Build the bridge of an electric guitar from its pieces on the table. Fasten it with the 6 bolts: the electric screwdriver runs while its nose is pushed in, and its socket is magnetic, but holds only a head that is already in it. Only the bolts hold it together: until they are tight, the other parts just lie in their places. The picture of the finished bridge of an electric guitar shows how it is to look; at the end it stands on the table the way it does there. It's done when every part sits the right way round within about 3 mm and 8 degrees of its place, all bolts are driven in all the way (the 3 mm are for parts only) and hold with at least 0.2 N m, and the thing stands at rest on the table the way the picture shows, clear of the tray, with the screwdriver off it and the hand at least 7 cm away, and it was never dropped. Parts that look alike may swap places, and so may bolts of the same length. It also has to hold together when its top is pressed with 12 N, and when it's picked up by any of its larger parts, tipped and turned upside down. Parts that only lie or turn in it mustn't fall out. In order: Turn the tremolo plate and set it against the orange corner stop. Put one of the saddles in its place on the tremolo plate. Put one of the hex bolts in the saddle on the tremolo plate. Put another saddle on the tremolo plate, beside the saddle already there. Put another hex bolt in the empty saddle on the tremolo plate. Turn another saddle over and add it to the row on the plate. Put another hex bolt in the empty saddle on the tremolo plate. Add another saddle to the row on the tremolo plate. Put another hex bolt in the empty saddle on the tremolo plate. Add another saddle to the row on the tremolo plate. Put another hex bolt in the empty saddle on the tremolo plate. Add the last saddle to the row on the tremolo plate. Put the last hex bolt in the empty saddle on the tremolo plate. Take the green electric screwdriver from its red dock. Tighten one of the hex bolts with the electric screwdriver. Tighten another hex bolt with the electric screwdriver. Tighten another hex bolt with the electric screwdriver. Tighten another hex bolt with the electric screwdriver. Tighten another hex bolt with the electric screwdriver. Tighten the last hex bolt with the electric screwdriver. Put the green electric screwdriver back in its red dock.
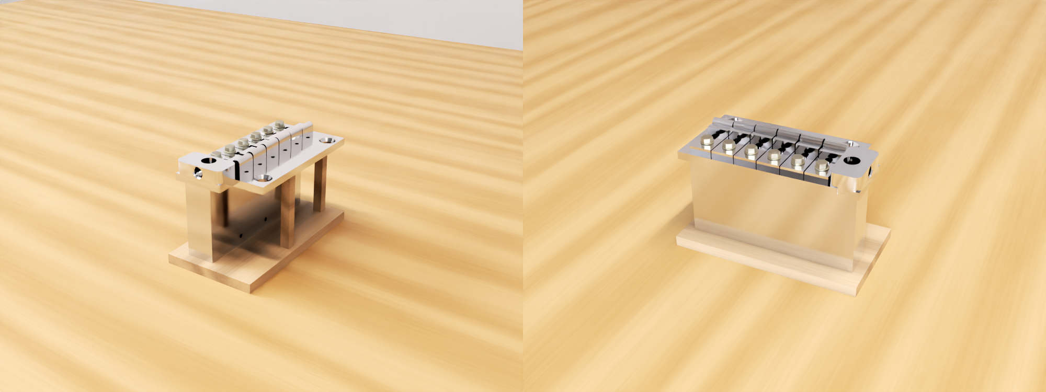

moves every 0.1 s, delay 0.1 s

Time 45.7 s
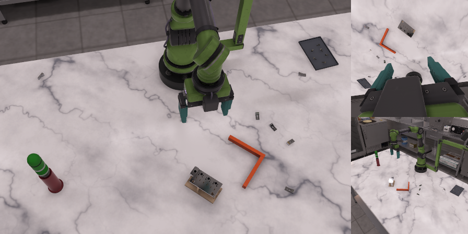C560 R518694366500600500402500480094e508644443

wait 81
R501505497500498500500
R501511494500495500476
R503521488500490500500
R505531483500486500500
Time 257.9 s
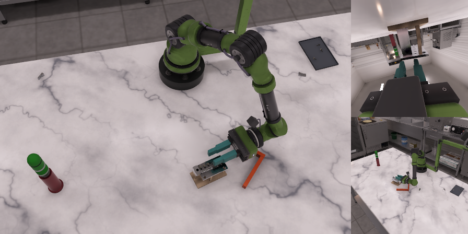C560 R527751361410505456544500410024e547680408

R512496505
R508497503
R505498502
hold
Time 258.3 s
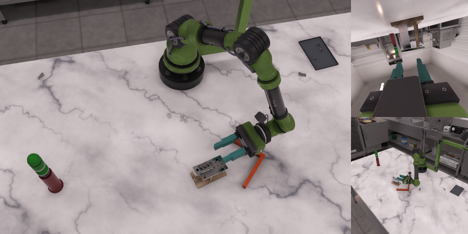C560 R533749364410505456544500410039e549679410

hold
hold
hold
hold
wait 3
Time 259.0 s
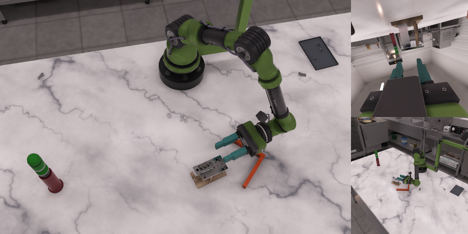C560 R533749364410505456544500410039e550679410

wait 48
R500499501501500499500
R500496505502500497500
R501493511503500494500
R503488519505499489500
R505483526507499484500
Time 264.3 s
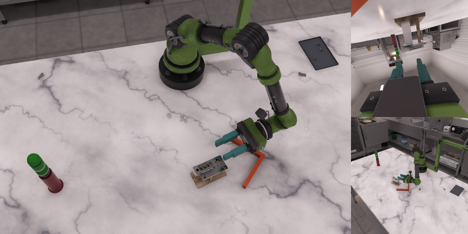C560 R533747367411511456544500410039e547676411

R508478532510499480500
R510476536511500478500
R512478537512500477500
R513481536512499477500e461469534
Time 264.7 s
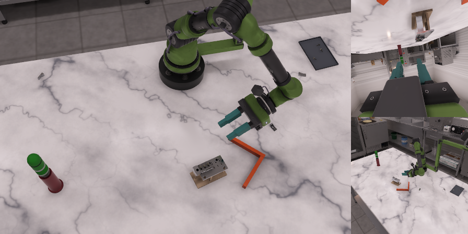C560 R536738380419541458546500411039e532658421

R515486533512499477500
R517490530512500477500
R520495528513500477500
R523499525513499477500
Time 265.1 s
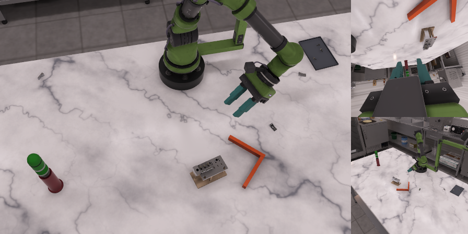C560 R543732394439573468547500412039e517647436

R526504522512499476500
R529510519512499476500
R531516515513499477500
R534520512513499477500
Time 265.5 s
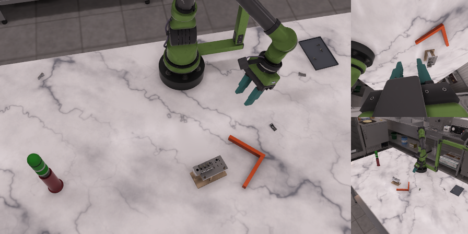C560 R554733404469594483549500413039e512643449

R537524509513499477500
R540528507513499477500
R540533504513499477500
R539536501513499477500
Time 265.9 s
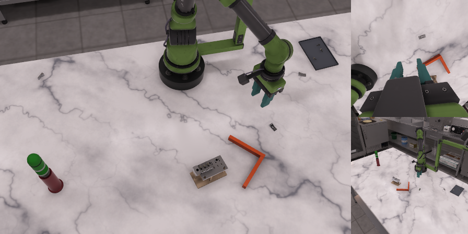C560 R569743409502600502550500413039e512644441

R540538499513499478500
R540537497512499479500
R535533497511499481500
R529527497509500484500
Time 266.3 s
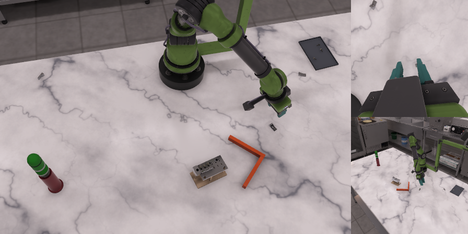C560 R587759409533592521552501414039e512656416

R521519498506500489500
R513512499504500493500
R506506500
hold
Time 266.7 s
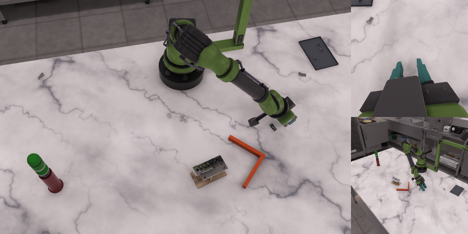C560 R596767408548582530552501414039e510669401

hold
hold
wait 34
R500499501500499500500
R501496502
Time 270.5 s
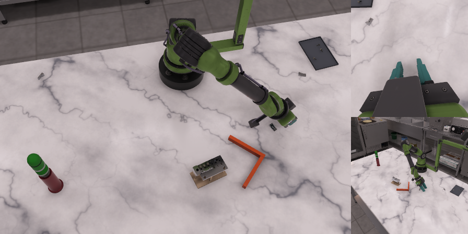C560 R597768408549582530552501414039e510670400

R504493508500497500500
R507492517500493500500
R511492530500488500500
R515493541500484500500
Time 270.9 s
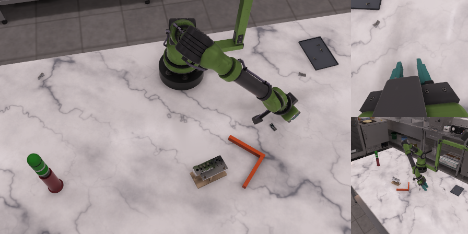C560 R599765413546582534558500419039e512669401

R518495549500481500500
R521498552500480500500
R521500553500479500500
R520502553501479500500
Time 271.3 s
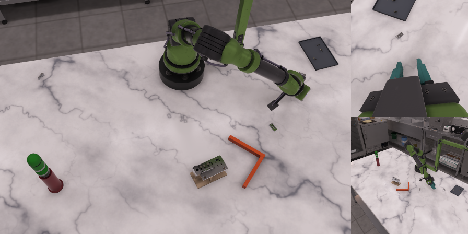C560 R607764435535582545579501439039e522670403

R520505553501479500500
R520506553500479500500
R519507549500480499500
R517508542500483499500
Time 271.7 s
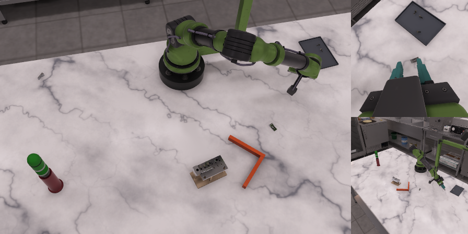C560 R615766458518582554594501467039e540675406

R513507531500487500500
R509504521500491500500
R505502512500495500500
R502501505
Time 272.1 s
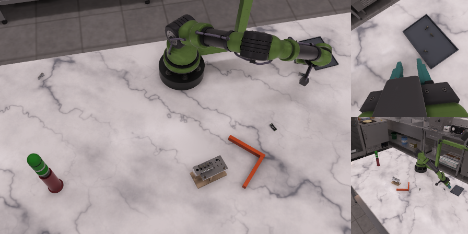C560 R620768471508582557599501485039e553681411

hold
hold
hold
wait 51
Re502492508
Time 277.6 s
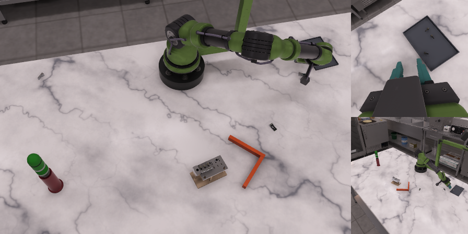C560 R620768471508582557599501485039e554682412

Re504485516
Re504483520
Re504484521
Re505486521
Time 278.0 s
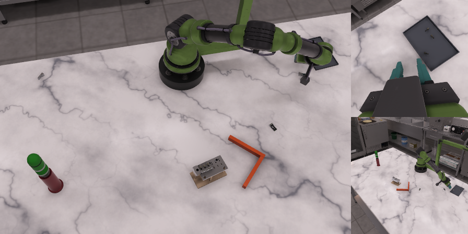C560 R620768471508582557599501485039e555677418

Re505487522
Re505488522
Re503492516
hold
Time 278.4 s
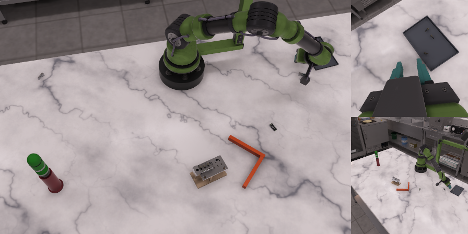C560 R620768471508582557599501485039e557671427

hold
R500500500
hold
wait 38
R500498500
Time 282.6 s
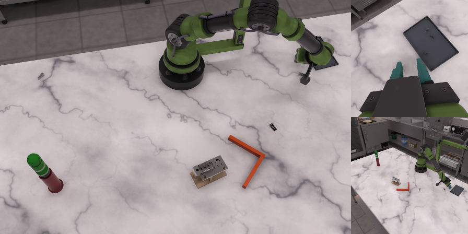C560 R620768471508582557599501485039e557671429

R499495499
R494491497500501500500
R487486494500503500500
R480481490500506500500
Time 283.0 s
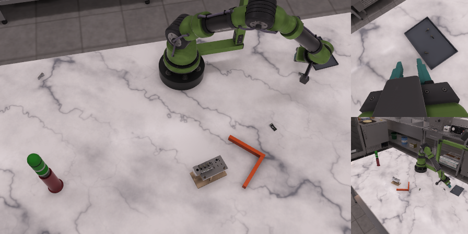C560 R618765470509582557599501484039e555669429

R471476485500508500500
R464473481500509500500
R461472478499509500500
R460472477499510501500e454470522
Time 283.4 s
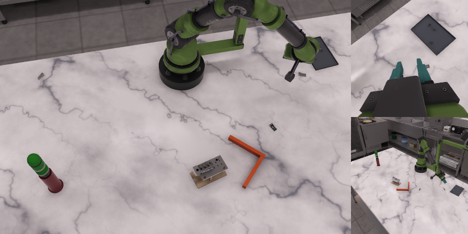C560 R607756464515582555596500473039e540657429

R460472477500510501500
R461472478500510501500
R461472479500510501500
R460472478500510501500
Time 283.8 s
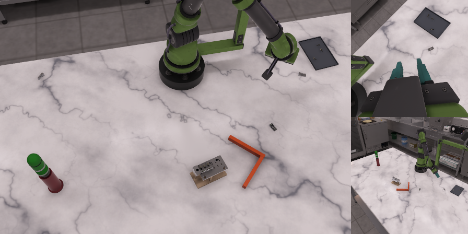C560 R588742453524583550590500457039e520646441

R460472477500510501500
R460473477500510501500
R459473478500510501500
R459473479500510501500
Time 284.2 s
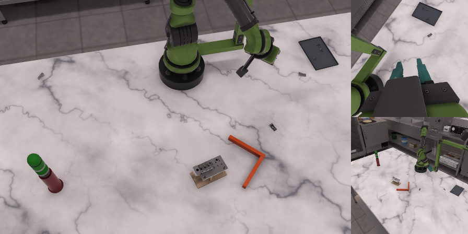C560 R571730442532583545582500443039e508642463

R460474478500510501500
R460475477500509501500
R459478477500510501500
R457481477499510501500
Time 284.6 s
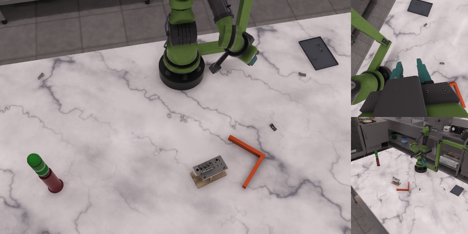C560 R554719433538584539572500431039e505644477

R455483476499510501500
R453486476500510501500
R451488479500511501500
R449490483500511501500
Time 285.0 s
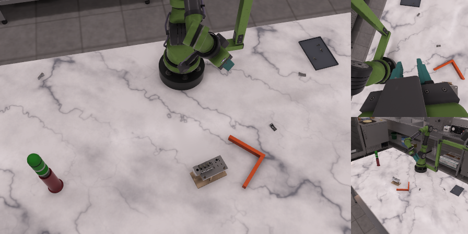C560 R534713422543584532560499420039e504644479

R448493488500511502500
R447496492500511502500
R446498496500511501500e490499496
R445500501500511501500e479501501
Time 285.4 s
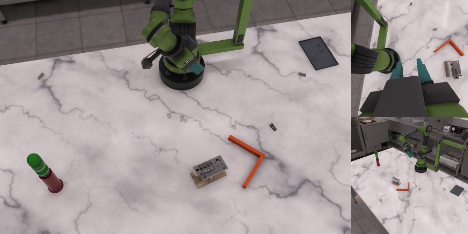C560 R512710418547585524546499411039e504644478

R447501506500510502500e476503506
R449501512500511502500e477506512
R451500520500511502500e478509520
R453499526500511501500e479512526
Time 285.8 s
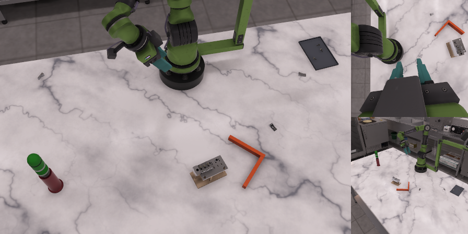C560 R492710420549585516532499405039e495645481

R455499529500511501500e481515529
R457501532501511502500e483517530
R459504535501512502500e485520532
R461507537501512501500e487522531
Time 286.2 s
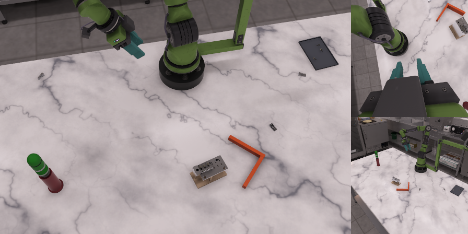C560 R471710434550586507514500401039e486652493

R461510536501512501500e487523529
R460514531501512502500e482526526
R458519523501512502500e477527520
R457523515501511501500
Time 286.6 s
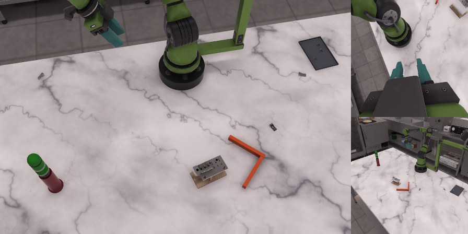C560 R454715448550587497495500400039e480662506

R456526507501511501500
R455528502501511502500
R453530499500511502500e468521497
R452532498500511502500
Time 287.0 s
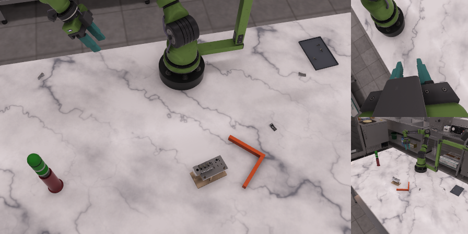C560 R435727450548587490479500402039e468670507

R453533496501511502500
R454533495501511502500
R453533493501511502500
R453533493500511502500
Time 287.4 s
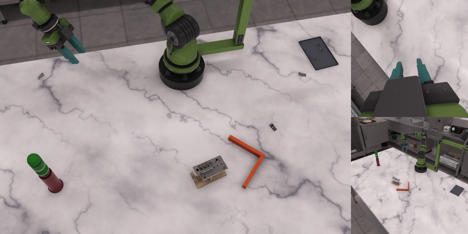C560 R418739449545588484466500406039e455681504

R454532494500511502500
R454531495501511502500
R455532495501511501500
R457531496501510502500
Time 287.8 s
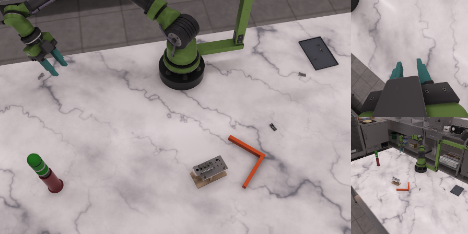C560 R396755445541588476449500414039e442692496

R462527496501509502500
R469521496501508502500
R478514497500506501500
R486508498500503501500
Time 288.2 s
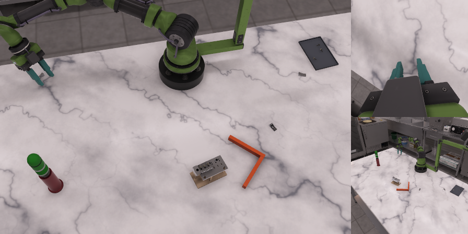C560 R382766444537589472439500421039e434703486

hold
R498500500
hold
hold
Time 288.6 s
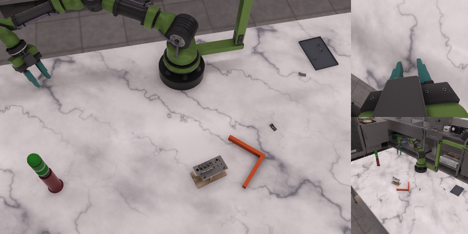C560 R380767443536589471438500422039e432706483

hold
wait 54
R500500500501500501500
R498500501503498503500
R497500502505496507500
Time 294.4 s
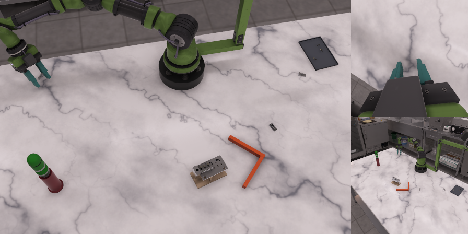C560 R380767443535590473438500422039e433706484

R496501502508493512500
R495501503511490517500
R494501503512489519500
R493502503511490518500
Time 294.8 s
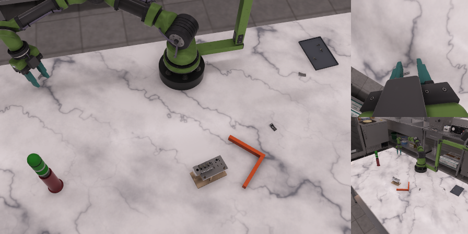C560 R378768444518598488448499415039e435700486

R494505502508492514500
R496507501505495509500
R497508502502498504500
R496506503
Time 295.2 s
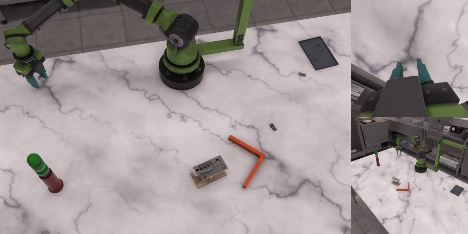C560 R375770445501600500457500410039e437695489

R494504503500500500500
R493501502
R494498504
R497496507
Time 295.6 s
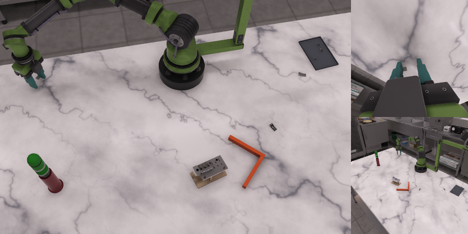C560 R373771446500600500457500410039e436697488

R502492511
R506488513
R507489512
R505491509
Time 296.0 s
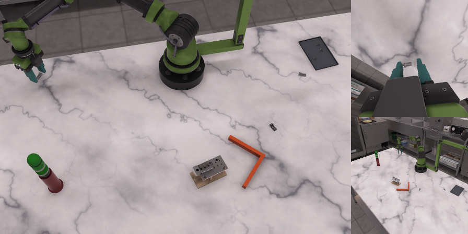C560 R374767451500600500457500410039e438695490

hold
R501499501
hold
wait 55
R497502501
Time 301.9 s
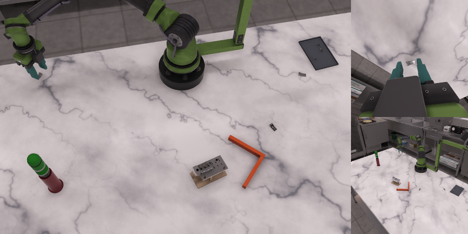C560 R375766453500600500457500410039e440693492

R494504503
R491507505
R490510505
R490512505
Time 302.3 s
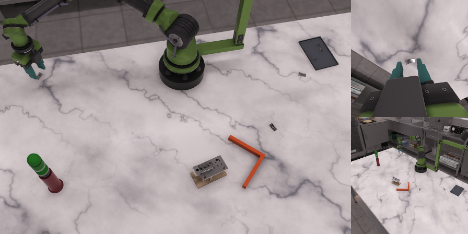C560 R372768454501600500457500410039e439694491

R492512504
R495510502
R498506500
R500504500
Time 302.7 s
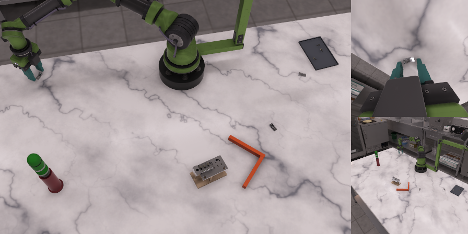C560 R369772455500600500457500410039e437698490

R500503500
hold
R500500500
R500500500500500500461
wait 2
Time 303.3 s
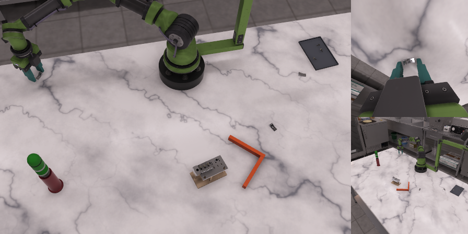C560 R369773455500600500457500410039e437699490

hold
hold
hold
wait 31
R500498500
